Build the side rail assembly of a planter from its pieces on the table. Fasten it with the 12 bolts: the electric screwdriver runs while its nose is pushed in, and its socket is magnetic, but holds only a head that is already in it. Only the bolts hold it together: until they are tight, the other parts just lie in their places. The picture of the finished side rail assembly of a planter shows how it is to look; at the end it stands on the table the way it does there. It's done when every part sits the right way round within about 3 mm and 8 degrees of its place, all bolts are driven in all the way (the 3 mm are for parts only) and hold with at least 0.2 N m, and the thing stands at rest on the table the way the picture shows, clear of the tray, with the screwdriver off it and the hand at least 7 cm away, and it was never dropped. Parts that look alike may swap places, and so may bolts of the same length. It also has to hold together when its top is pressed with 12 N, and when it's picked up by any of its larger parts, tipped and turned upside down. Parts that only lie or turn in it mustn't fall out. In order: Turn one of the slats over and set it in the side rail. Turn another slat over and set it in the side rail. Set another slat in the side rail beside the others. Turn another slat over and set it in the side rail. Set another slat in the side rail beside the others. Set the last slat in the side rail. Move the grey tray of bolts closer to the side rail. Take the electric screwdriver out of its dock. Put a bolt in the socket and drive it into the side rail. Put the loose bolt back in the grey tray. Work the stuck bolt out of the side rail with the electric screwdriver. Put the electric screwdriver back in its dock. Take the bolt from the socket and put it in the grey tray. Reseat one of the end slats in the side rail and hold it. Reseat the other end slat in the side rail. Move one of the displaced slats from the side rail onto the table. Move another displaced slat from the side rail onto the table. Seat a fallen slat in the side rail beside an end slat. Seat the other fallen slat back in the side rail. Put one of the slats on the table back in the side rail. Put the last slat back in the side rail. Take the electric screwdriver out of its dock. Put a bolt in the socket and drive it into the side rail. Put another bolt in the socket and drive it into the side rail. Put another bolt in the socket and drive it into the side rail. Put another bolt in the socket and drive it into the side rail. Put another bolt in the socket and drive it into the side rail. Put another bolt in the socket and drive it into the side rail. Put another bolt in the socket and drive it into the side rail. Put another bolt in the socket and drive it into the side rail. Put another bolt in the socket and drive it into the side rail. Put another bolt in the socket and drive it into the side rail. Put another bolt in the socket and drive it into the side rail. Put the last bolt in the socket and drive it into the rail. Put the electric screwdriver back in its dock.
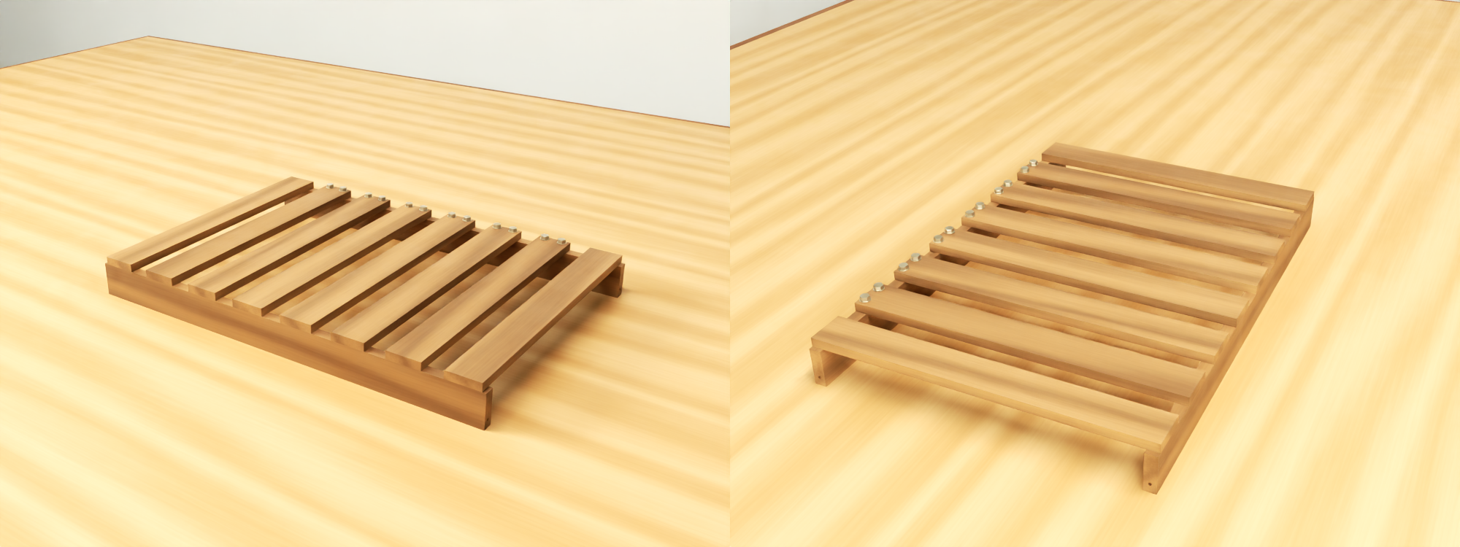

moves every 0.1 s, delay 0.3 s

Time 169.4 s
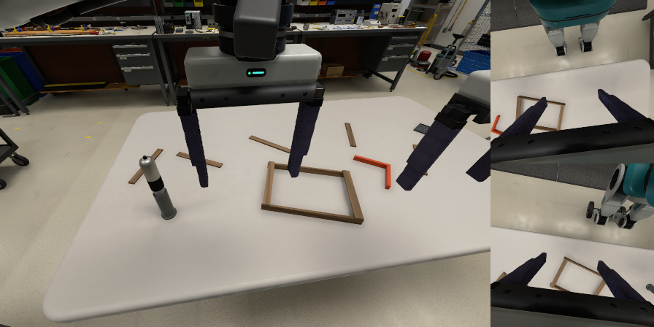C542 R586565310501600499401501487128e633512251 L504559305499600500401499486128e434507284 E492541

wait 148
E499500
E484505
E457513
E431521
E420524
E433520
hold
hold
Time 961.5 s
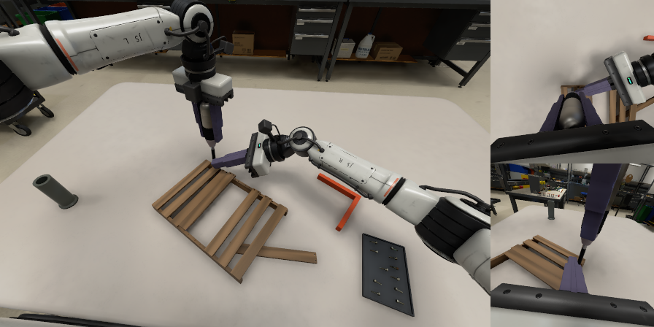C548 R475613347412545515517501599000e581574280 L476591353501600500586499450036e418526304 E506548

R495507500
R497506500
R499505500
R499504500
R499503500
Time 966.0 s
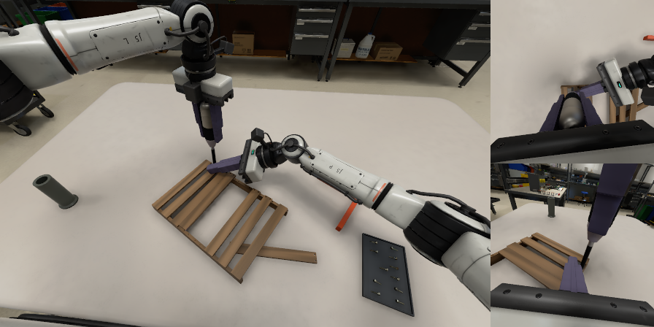C548 R471618347412545515517501599000e578576279 L476591353501600501586499450036e418526304 E506548

hold
hold
hold
hold
hold
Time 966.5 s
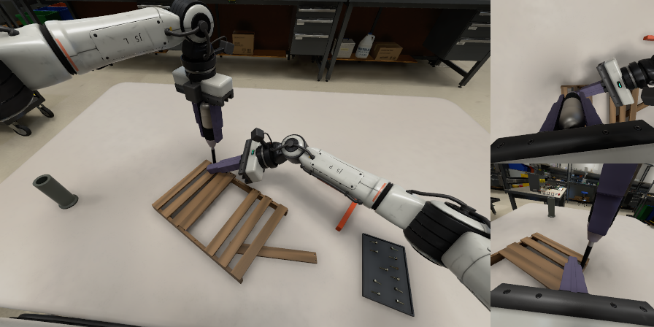C548 R471618347412545515517501599000e578576279 L476591353501600501586499450036e418526304 E506548

hold
hold
hold
hold
hold
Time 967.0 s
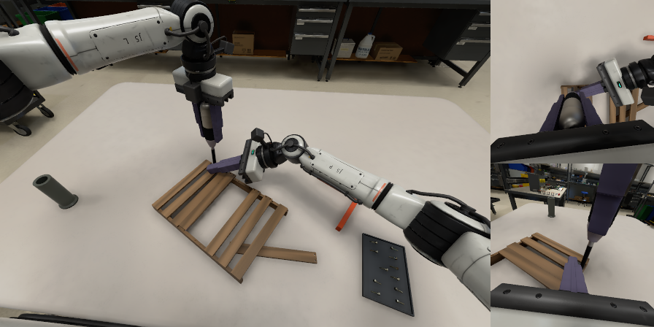C548 R471618347412545515517501599000e578576279 L476591353501600501586499450036e418526304 E506548

hold
hold
hold
hold
hold
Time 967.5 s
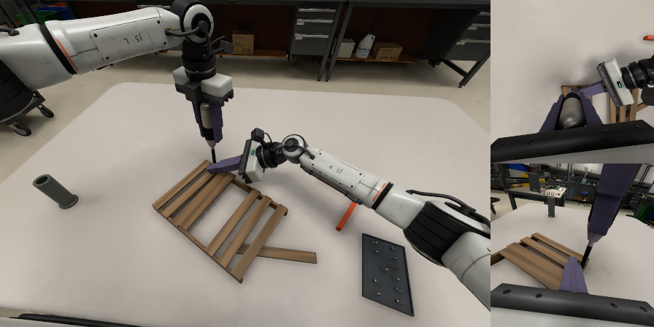C548 R471618347412545515517501599000e578576279 L476591353501600500586499449036e418526304 E506548

hold
hold
hold
hold
hold
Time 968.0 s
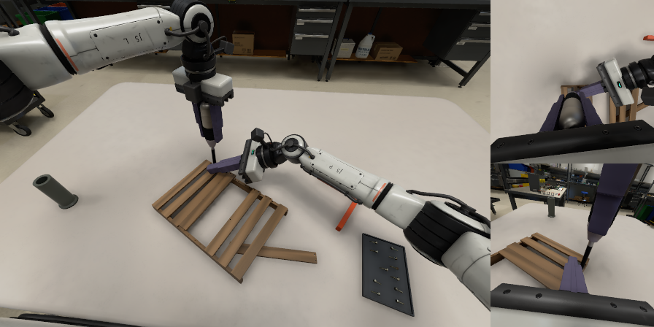C548 R471618347412545515517501599000e578576279 L476591353501600501586499450036e418526304 E506548

hold
hold
hold
hold
hold
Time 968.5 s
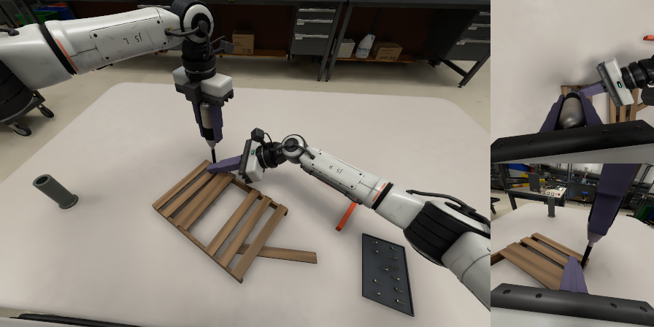C548 R471618347412545515517501599000e578576279 L476591353501600501586499450036e418526304 E506548

hold
hold
hold
hold
hold
